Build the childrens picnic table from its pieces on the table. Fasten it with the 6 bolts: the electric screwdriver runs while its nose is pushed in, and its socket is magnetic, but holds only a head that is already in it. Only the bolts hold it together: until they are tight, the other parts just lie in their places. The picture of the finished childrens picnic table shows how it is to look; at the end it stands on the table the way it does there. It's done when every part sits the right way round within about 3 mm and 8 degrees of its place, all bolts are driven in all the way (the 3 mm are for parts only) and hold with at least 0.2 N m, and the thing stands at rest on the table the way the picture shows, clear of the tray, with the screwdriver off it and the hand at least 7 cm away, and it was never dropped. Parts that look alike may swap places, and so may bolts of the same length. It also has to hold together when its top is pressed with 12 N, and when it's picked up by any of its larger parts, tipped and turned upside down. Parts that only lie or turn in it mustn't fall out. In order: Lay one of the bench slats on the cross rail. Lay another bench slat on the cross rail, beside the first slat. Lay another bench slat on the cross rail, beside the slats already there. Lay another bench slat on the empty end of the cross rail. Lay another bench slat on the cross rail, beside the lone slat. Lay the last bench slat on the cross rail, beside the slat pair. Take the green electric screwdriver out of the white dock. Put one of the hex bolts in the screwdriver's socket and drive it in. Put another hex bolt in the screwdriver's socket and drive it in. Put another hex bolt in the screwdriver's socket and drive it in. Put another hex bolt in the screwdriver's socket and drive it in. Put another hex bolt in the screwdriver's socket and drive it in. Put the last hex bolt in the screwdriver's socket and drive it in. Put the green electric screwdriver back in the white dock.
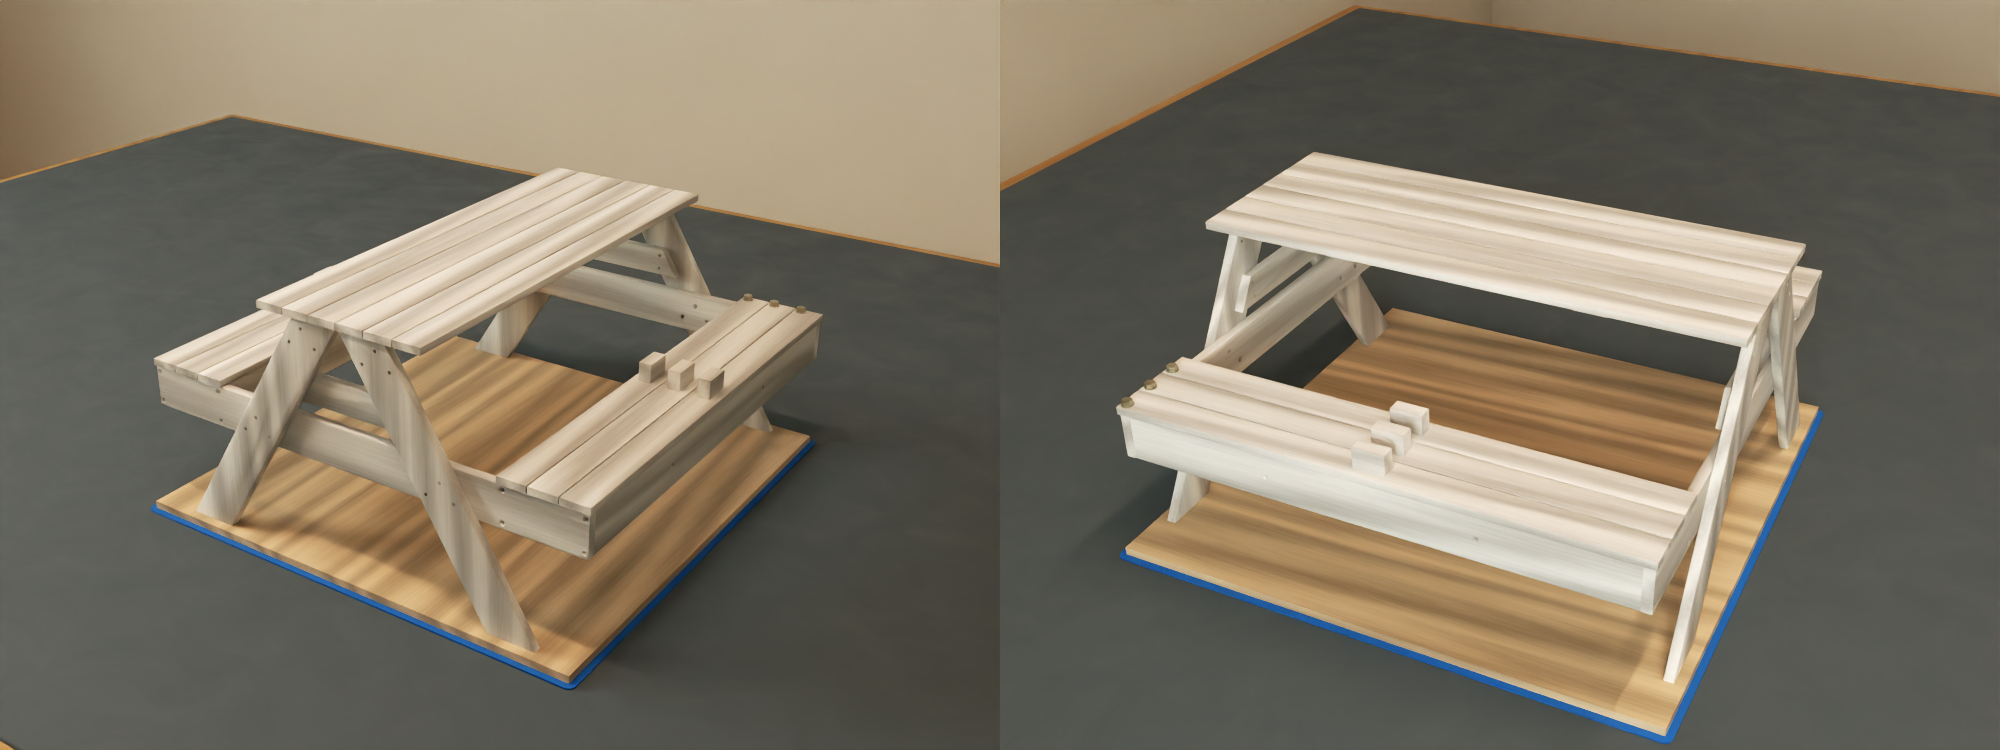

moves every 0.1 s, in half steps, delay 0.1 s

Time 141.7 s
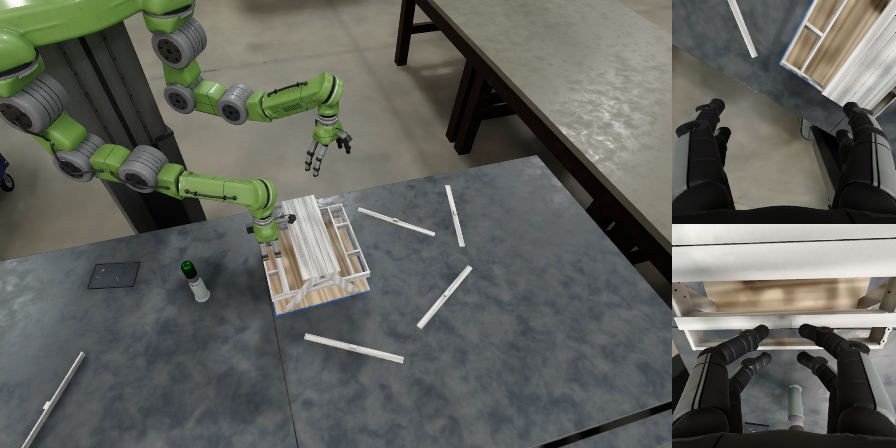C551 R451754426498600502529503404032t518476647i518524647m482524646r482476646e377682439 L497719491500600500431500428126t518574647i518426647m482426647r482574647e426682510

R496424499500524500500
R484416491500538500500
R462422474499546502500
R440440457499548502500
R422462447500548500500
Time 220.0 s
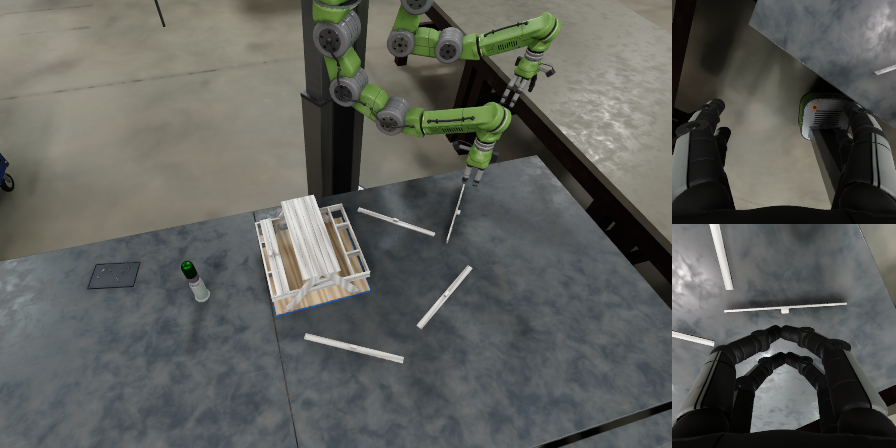C551 R616740488500600499545501589000t518491644i518503643m482507646r482496646e548698519 L674719581500600500431500428126t518574647i518426647m482426647r482574647e604682601

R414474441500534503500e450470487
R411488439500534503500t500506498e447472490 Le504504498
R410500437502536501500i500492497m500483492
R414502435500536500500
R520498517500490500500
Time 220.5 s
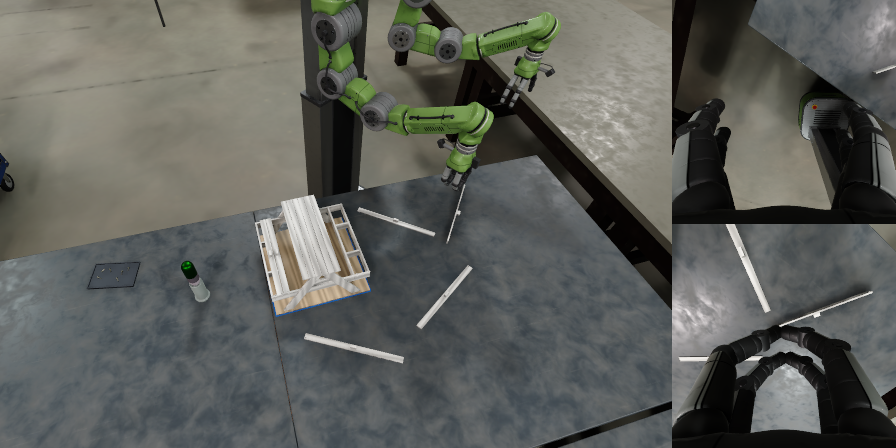C551 R596733474500600500570500571000t518492644i518503643m482507646r482496646e535693516 L674719581500600500431500428126t518574647i518426647m482426647r482574647e604682601

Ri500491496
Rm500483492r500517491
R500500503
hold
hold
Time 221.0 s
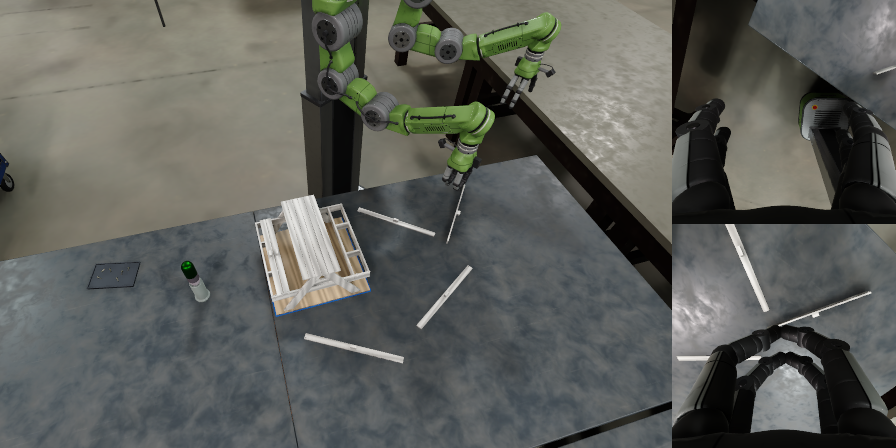C551 R599733476500600500567501574000t518492644i518503643m482507646r482496646e537693516 L675719581500600500431500428126t518574647i518426647m482426647r482574647e604682601

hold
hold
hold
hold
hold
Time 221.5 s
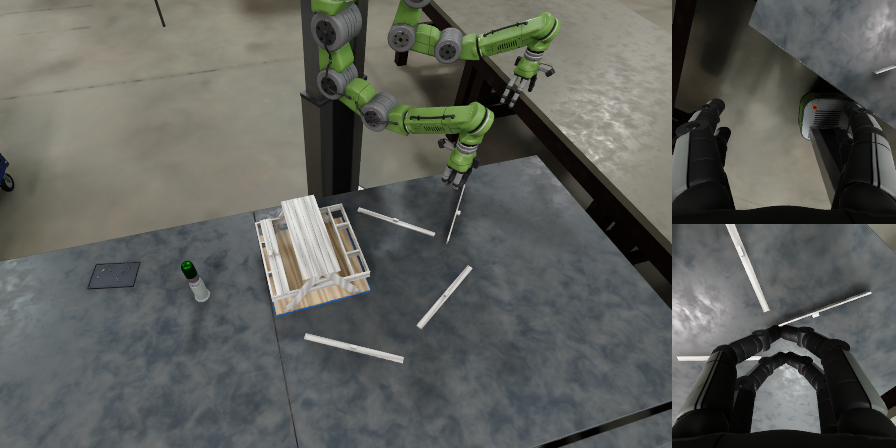C551 R599733476500600500567500574000t518492644i518503643m482507646r482496646e537693516 L674719581500600500431500428126t518574647i518426647m482426647r482574647e604682601

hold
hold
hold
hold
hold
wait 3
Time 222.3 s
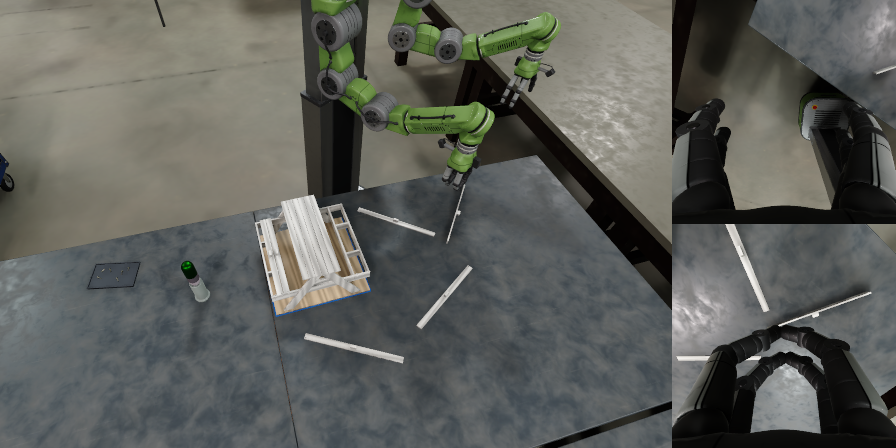C551 R599733476500600500567500574000t518492644i518503643m482507646r482496646e537693516 L674719581500600500431500428126t518574647i518426647m482426647r482574647e604682601

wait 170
R497500500
R506512505500498500500t500503499i500496498m500488494r500511494
R519526512500492500500t500494501i500508501m500503498r500495498
R533544520500486500500t500486502i500519503m500515500r500483500
R542558524498484499500t500485502i500520503m500517501r500481501
R547568528498482499500t500490501
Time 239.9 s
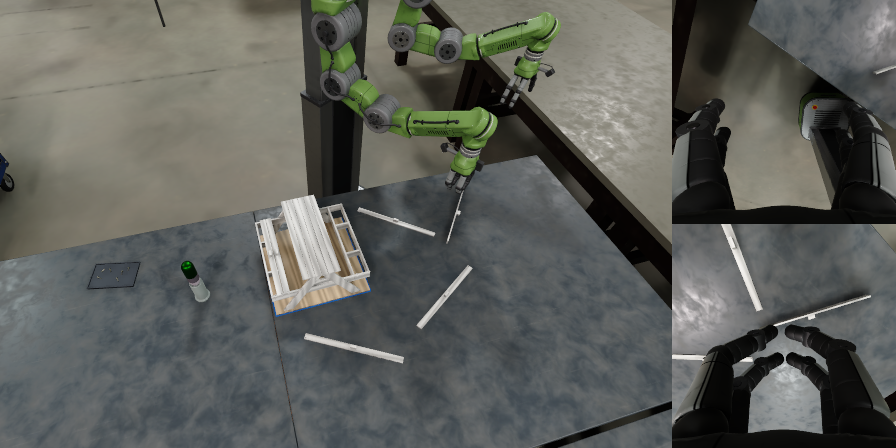C551 R604740479499600500562501579014t518483646i518513645m482513645r482488646e539695517 L674719581500600500431500428126t518574647i518426647m482426647r482574647e604682601

R548572529500480497500
R551576528500478497500t500499500m500503500r500497500
R554576528500478497500
R551574526500480497500
R543570522500480497500
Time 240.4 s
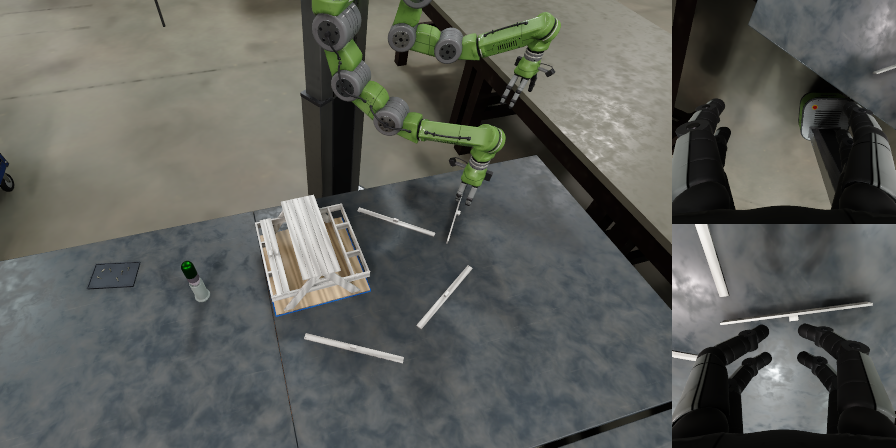C551 R618759486499600500547501588032t518476646i518524646m482524647r482476647e547698518 L674719581500600500431500428126t518574647i518426647m482426647r482574647e604682601

R528564516498486496500
R514554508499492494500
R504534505
R499512502
hold
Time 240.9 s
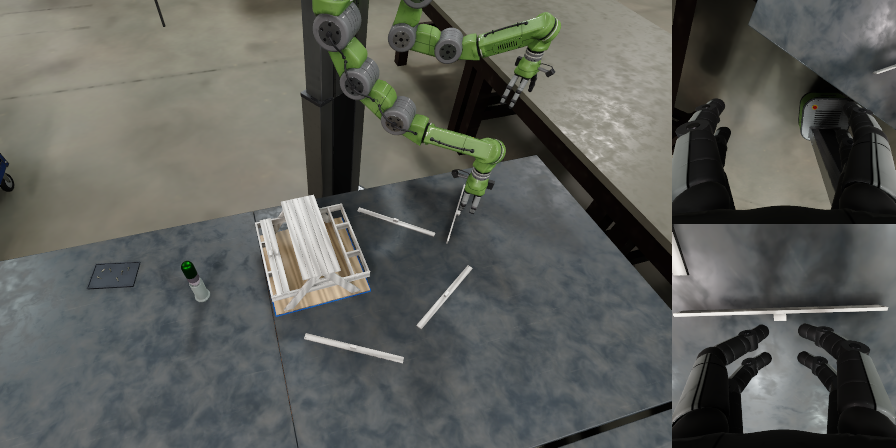C551 R623773489500600499539500592032t518476646i518524646m482524647r482476647e552697518 L674719581500600500431500428126t518574647i518426647m482426647r482574647e604682601

R498498499500500500500
hold
R497498500
hold
hold
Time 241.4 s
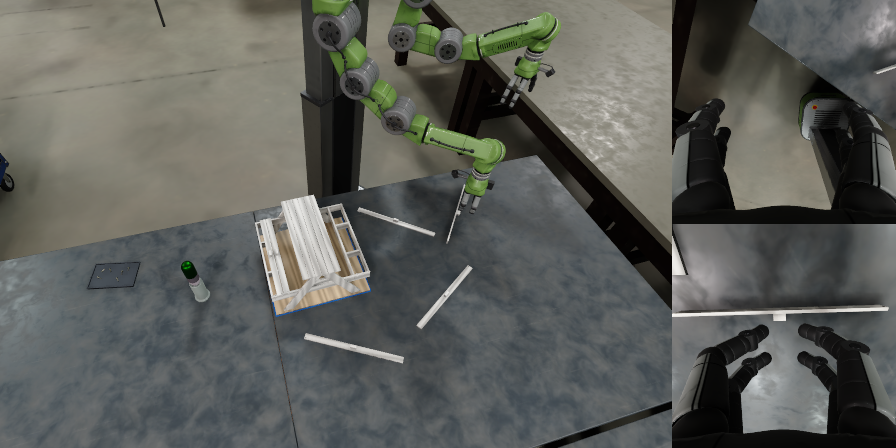C551 R623773489500600499539500592032t518476646i518524646m482524647r482476647e552697518 L674719581500600500431500428126t518574647i518426647m482426647r482574647e604682601

hold
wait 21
R498500499
R498508496
R500520493
R500528493
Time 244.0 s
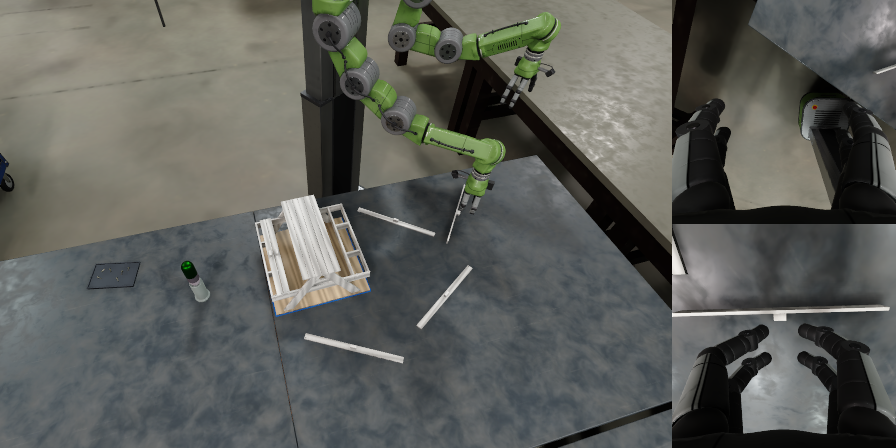C551 R624773488500600499539500592032t518476646i518524646m482524647r482476647e553697518 L674719581500600500431500428126t518574647i518426647m482426647r482574647e604682601

R500530493
R498530496
R498530499
R494520501
R489508502
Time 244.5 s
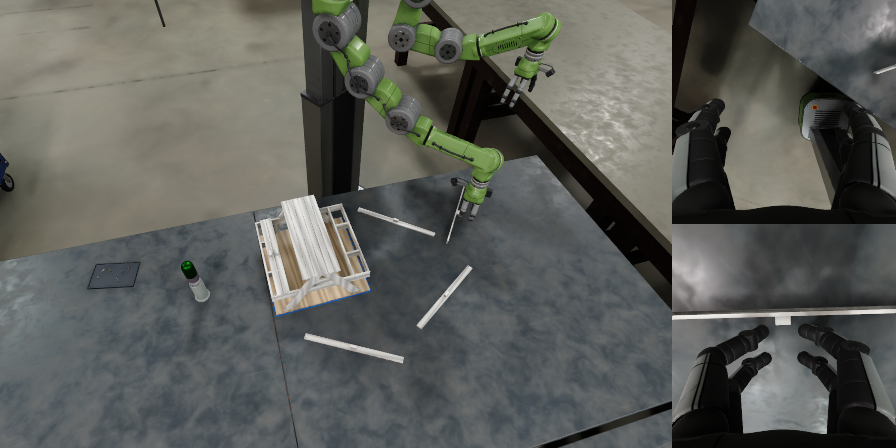C551 R624781487500600500539500592032t518476646i518524646m482524647r482476647e556695516 L674719581500600500431500428126t518574647i518426647m482426647r482574647e604682601

R485500504
R485498504
R486496505
R488496503
R486498505
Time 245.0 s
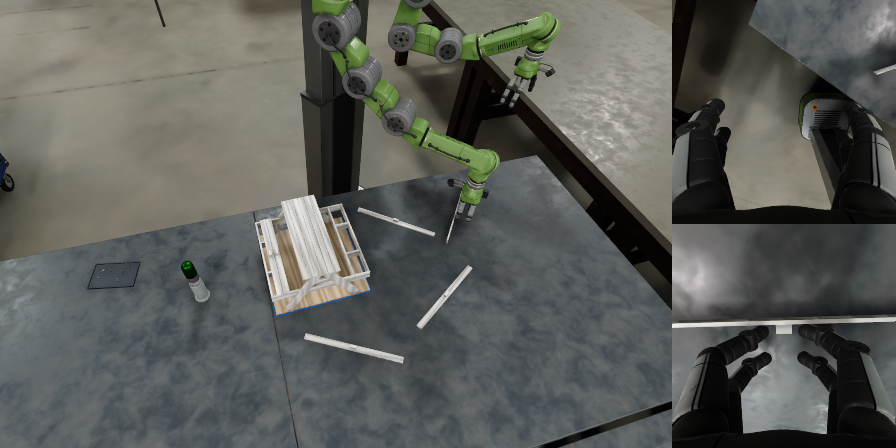C551 R622782488501600499539500592032t518476646i518524646m482524647r482476647e553698517 L674719581500600500431500428126t518574647i518426647m482426647r482574647e604682601

R486498505
R489482504
R488468503
R488454503
R482456507
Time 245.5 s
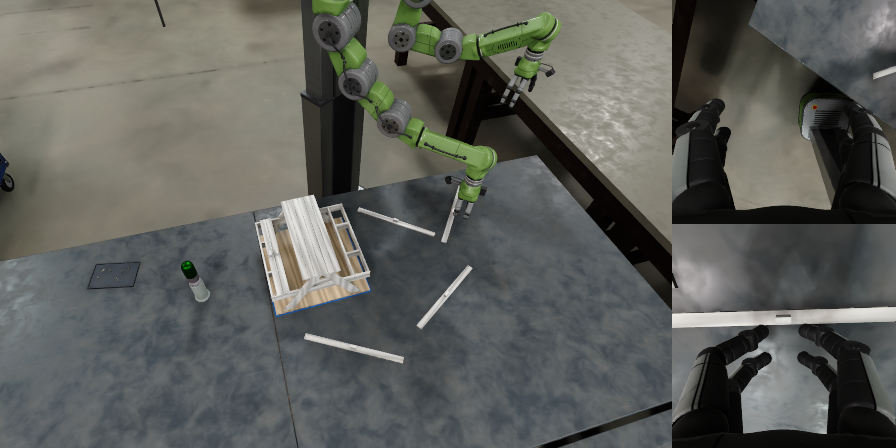C551 R619779489501600499539500592032t518476646i518524646m482524647r482476647e549701519 L674719581500600500431500428126t518574647i518426647m482426647r482574647e604682601

R486470505
hold
R497498500
hold
hold
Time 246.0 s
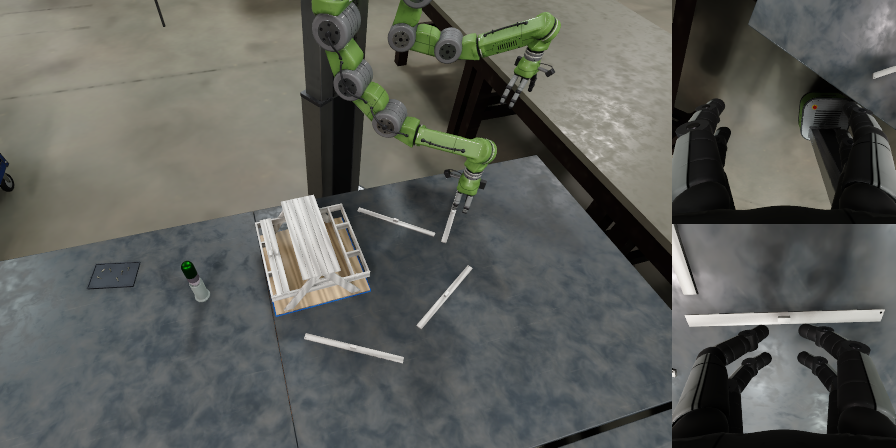C551 R617773489501600499539500592032t518476646i518524646m482524647r482476647e546702520 L674719581500600500431500428126t518574647i518426647m482426647r482574647e604682601

hold
hold
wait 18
Rt500501500i500499500m500499500r500501500
R497510500t500503500i500496499m500495499r500505499
R497524500t500506498i500490497m500490497r500511497
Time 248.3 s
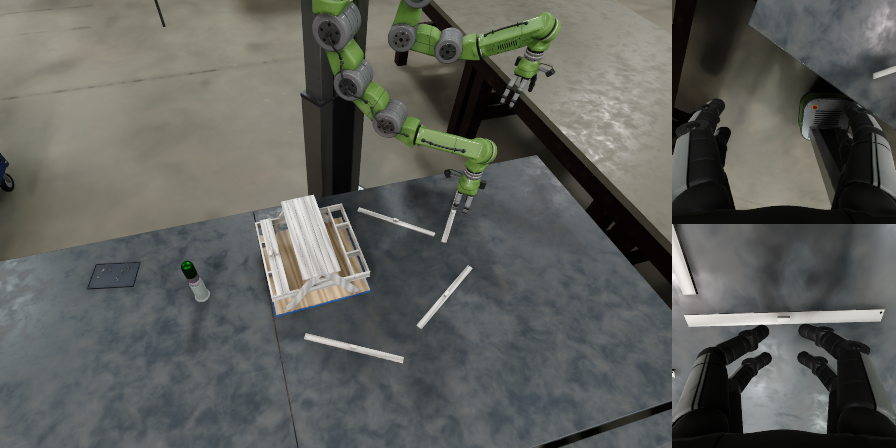C551 R617773489500600499539500592031t518477646i518524646m482524647r482477647e546702520 L674719581500600500431500428126t518574647i518426647m482426647r482574647e604682601

R497534500t500500501i500499500m500499500r500499500
R497534500498500499500t500498501i500502501m500503501r500497501
R496528499t500497501
R497520500
R497514500r500499500
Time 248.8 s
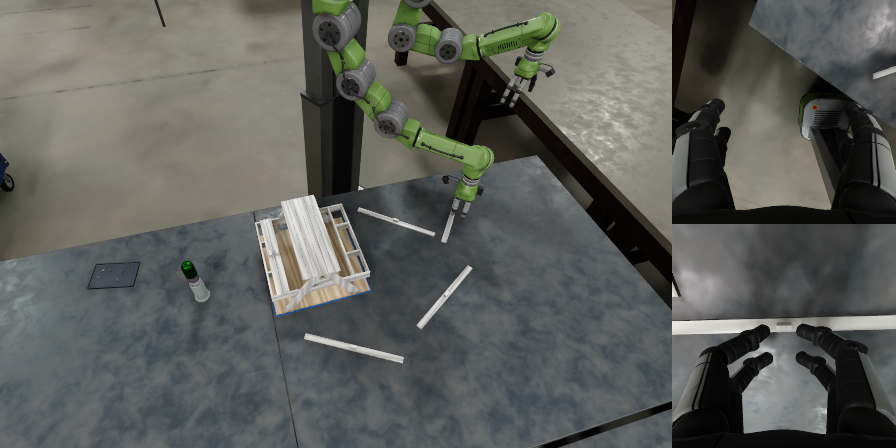C551 R617781489500600499539501592029t518477647i518522646m482522647r482478647e547702520 L674719581500600500431500428126t518574647i518426647m482426647r482574647e604682601

R499512502
hold
R498502499
Rt500502500i500499500m500498500r500502500
Rt500505500i500495500m500495500r500505500
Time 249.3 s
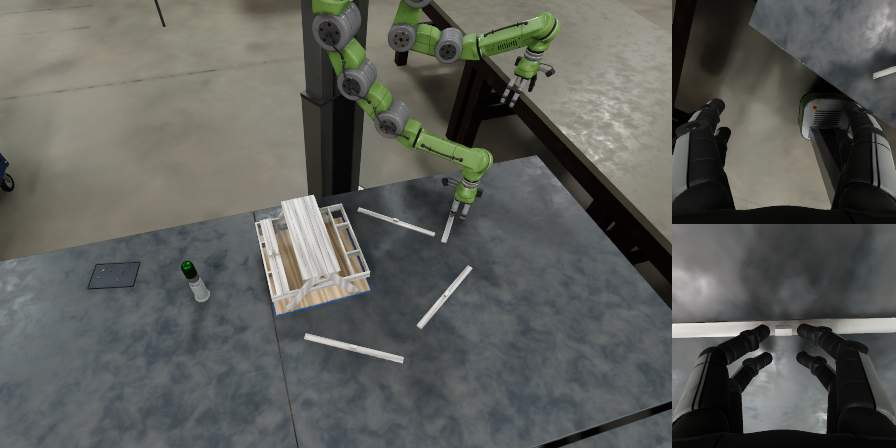C551 R618784489501600499539501592029t518477647i518523646m482523647r482477647e548702520 L674719581500600500431500428126t518574647i518426647m482426647r482574647e604682601

hold
Rt500505500m500495500r500505500
Rt500505500i500495500m500495500r500505500
Rt500505500i500495500m500495500r500505500
Rt500505500m500495500r500505500
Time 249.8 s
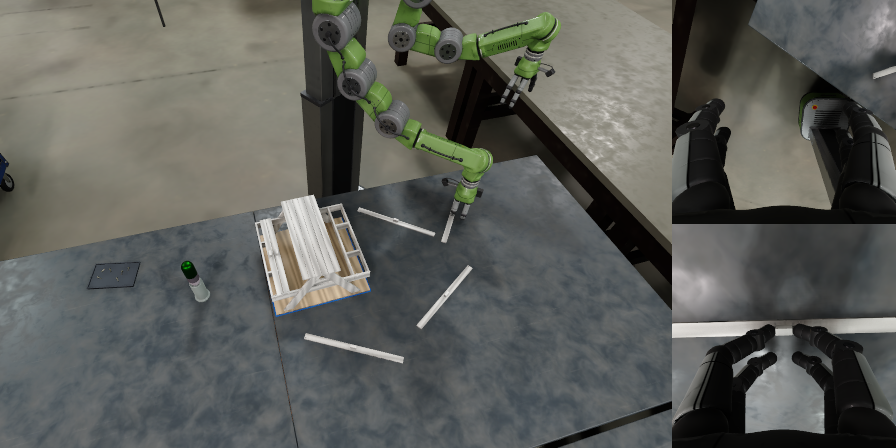C551 R618784489501600499539501592017t518484647i518517646m482516647r482484647e548702520 L674719581500600500431500428126t518574647i518426647m482426647r482574647e604682601

Rt500499500i500500501m500495500r500505500
Ri500501500m500495500r500505500
Rm500495500r500506500
Rm500495500r500506500
Rt500501500m500495500r500506500
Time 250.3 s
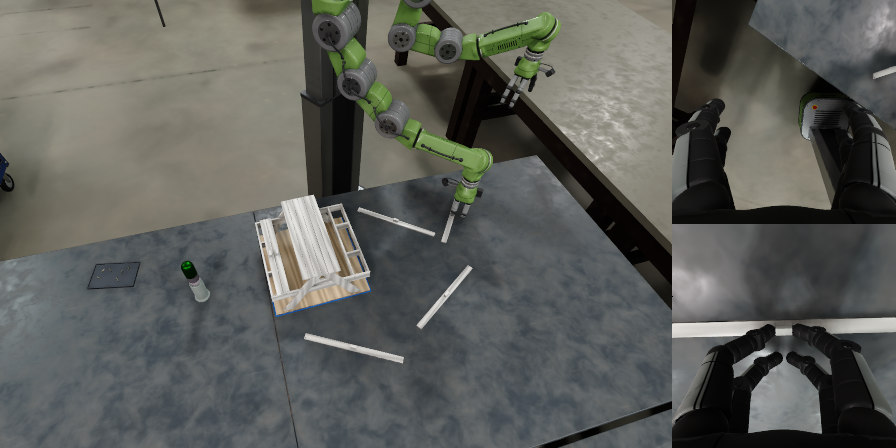C551 R618784489501600499539501592017t518484647i518517647m482509647r482491647e548702520 L674719581500600500431500428126t518574647i518426647m482426647r482574647e604682601

Rt500504499i500495499m500496498r500504498
Rt500508497i500489496m500491495r500509495
Rt500512495i500483493m500485491r500515491
Ri500483493m500485492
hold
Rt500511496r500514493
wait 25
R497498500
R497484500
R497462500
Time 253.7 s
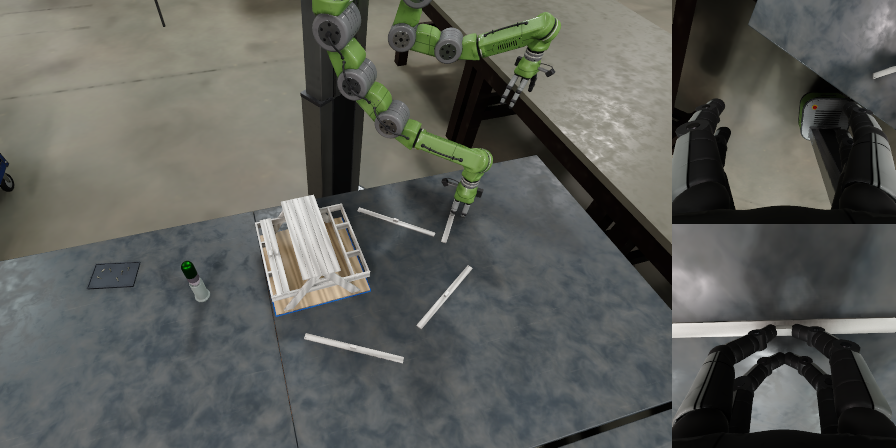C551 R618784489501600499539501592013t518486646i518515646m482506645r482495646e548702520 L674719581500600500431500428126t518574647i518426647m482426647r482574647e604682601

R497436500500508500500
R496420502500518500500
R500406500500526500500
R501400498502530501500
R501396496502530501500
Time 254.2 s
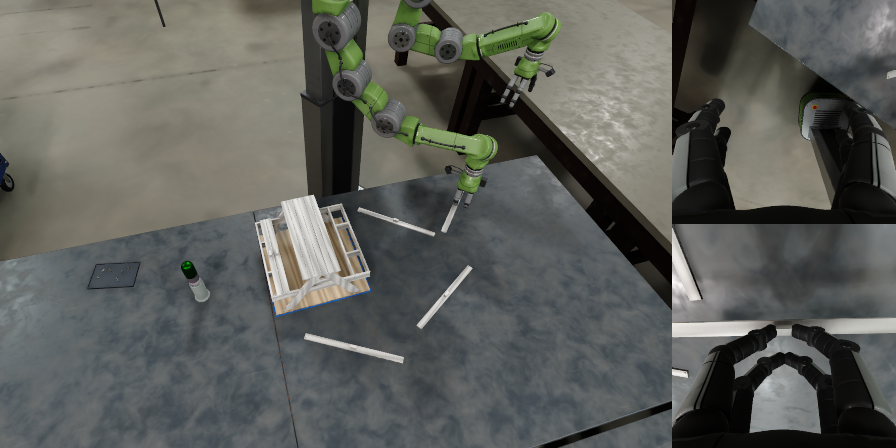C551 R617768489501600498548501588013t518486646i518515646m482506645r482495646e545702521 L674719581500600500431500428126t518574647i518426647m482426647r482574647e604682601

R498398496500530503500
R487400490500530503500
R473404482502532501500
R451422468502532501500
R434442455500530503500
